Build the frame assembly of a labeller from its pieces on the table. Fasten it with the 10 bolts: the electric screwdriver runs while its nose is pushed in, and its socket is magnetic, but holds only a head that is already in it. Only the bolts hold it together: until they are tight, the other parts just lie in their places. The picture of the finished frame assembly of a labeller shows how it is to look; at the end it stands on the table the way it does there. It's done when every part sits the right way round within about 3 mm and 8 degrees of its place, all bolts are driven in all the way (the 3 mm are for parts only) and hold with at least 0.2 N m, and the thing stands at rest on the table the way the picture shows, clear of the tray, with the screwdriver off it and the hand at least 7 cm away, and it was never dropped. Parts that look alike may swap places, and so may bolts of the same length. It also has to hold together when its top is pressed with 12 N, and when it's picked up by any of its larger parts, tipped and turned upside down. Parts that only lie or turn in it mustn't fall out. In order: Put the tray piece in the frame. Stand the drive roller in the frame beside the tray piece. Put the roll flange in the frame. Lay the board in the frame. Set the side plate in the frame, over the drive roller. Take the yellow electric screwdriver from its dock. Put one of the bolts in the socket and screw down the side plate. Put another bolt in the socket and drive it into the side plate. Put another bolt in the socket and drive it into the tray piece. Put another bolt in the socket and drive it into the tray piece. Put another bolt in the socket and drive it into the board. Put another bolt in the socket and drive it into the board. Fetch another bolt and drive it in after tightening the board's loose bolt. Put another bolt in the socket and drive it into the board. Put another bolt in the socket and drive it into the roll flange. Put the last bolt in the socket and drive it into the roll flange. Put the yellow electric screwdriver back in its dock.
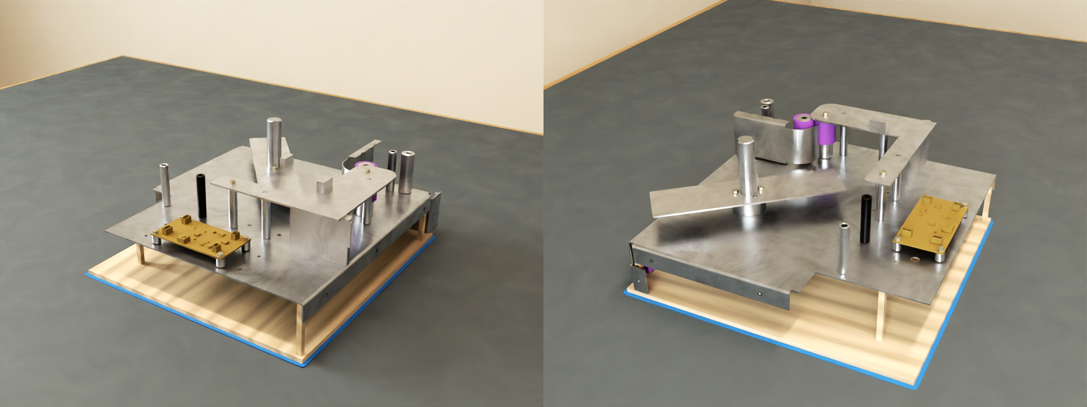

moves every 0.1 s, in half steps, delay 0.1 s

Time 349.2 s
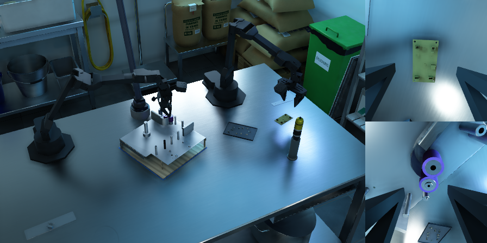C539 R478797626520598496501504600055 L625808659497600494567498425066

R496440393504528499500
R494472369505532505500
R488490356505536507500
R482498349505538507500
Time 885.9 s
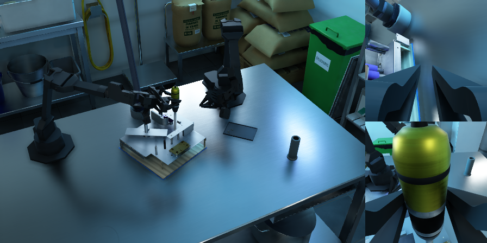C539 R489758594581537546549500413034 L517804649422560517562572532013

R462482444501504484500 L549526490434562471500
R475492472502502487500 L552530485438562472500
R488508492503502491500 L554536483443564473500
R497514505503500493500 L556538480445568473500
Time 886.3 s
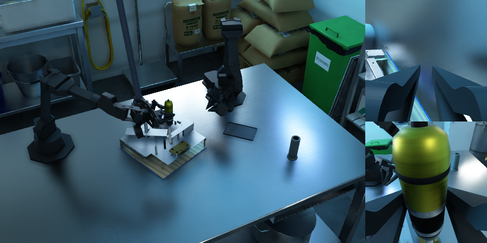C539 R484764584583535544547500412034 L524810649438577518575564484013

R501508508503500495500 L555538476447570475500
R504502510 L554536475449572474500
L556532472453574474500
L556526470455576473500
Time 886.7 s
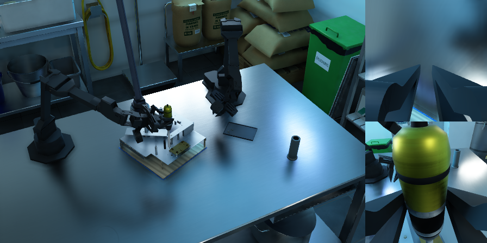C539 R484768584583534545547501412034 L533817647456589515567543439013

L555522466457578475500
L547516468464566478500
R502480502 L532506474477544486500
hold
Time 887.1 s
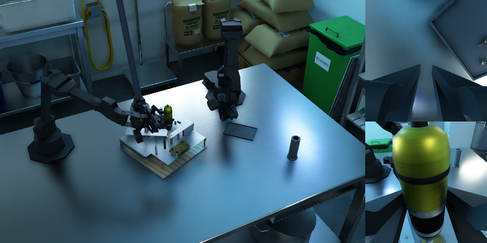C539 R484768585583534545548501412034 L541821644473596510539520410013

L506496487
hold
hold
L502494487493506497500
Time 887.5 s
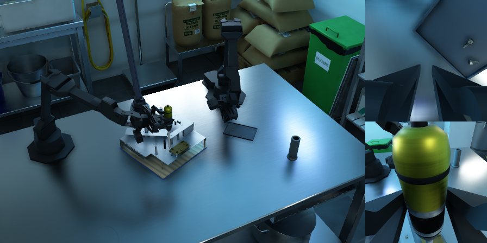C539 R484768585583534545548501412034 L542821643476597510535518408013

L515498479485526492500
L529502471477550484500
L540504463472568480500
L540504463472572478500
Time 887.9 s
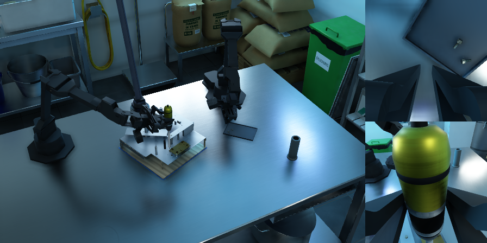C539 R484768585583534545548501412034 L546822641483598506515508401013

L534502464477564482500
L525498469481550483500
L516496475488534488500
L509494480490522491500
